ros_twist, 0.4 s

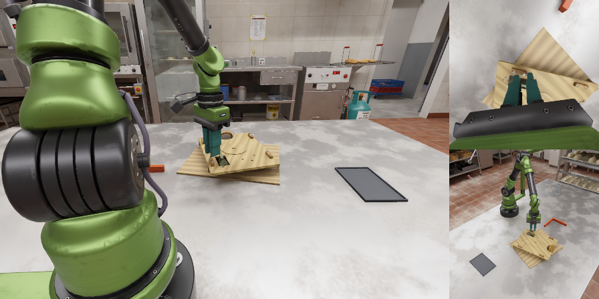R 343 -103 71, 0 0 -100, 80 60 0, 15. Camera -174 -122 314, 90 -2 -43, -3 -100 -1

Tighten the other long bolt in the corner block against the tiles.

twist: {linear: {x: 0.006, y: 0.007, z: -0.001}, angular: {x: 0.00, y: 0.00, z: 1.43}}
gripper: {position: 0.012}
